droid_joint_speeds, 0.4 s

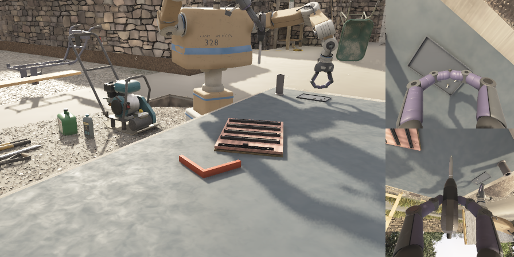R joints 129 12 -97 59 -68 36 1, 530 -46 1122, 27 53 -80, -89 46 0, 22, tips 0 -19 146, 0 20 145. L joints 109 31 -130 69 -77 27 13, 430 394 808, -20 7 -98, 34 94 0, 0, tips 0 8 129, 0 -6 130. Torso joints 405. Base. Camera 1783 -871 1196, -87 36 -33, 39 92 0

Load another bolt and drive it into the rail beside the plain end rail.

[0.00, 0.00, 0.00, -0.01, 0.00, 0.00, 0.00, 0.94, 0.000, 0.000, 0.000, 0.000, 0.000, 0.000, 0.52, -0.06, -0.07, 0.61, -0.03, 0.24, 0.49, 1.00, 0.000, 0.000, 0.000, 0.000, 0.000, 0.000, 0.001, 0.000, 0.000, 0.000]
